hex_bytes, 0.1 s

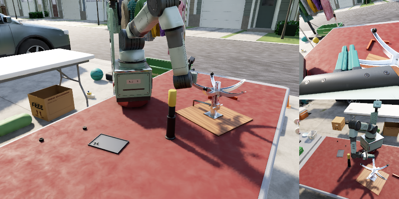R 217 327 1095, 32 16 93, 95 0 -32, 6. Camera 548, 0 40 92, 100 -1 0

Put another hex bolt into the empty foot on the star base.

800800800800800800C6C
